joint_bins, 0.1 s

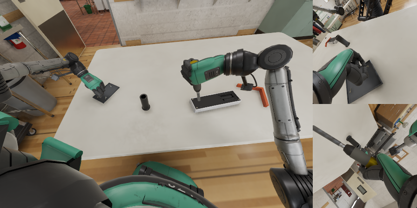R joints 42 18 -26 113 78 -76 -130, 491 55 245, 66 71 -25, -74 57 -36, 0, tips 35 63 103, 20 36 70, 6 35 69, -9 32 63, -22 32 59. L joints 95 74 -114 60 -44 89 51, 396 505 28, -2 -4 -100, 26 96 -4, 0, tips 18 -39 106, 19 -52 108, 7 -44 70, -10 -41 63, -21 -40 57. Torso joints 214. Base. Head 20 46. Camera 143 28 493, 53 24 -81, 34 -94 -5

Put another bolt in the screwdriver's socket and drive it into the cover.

134 124 129 128 131 126 137 0 128 128 128 128 128 128 128 128 128 128 128 128 128 128 128 129 126 129 128 132 133 138 0 128 128 128 128 128 128 128 128 128 128 128 128 128 128 128 128 128 128 128 128 128
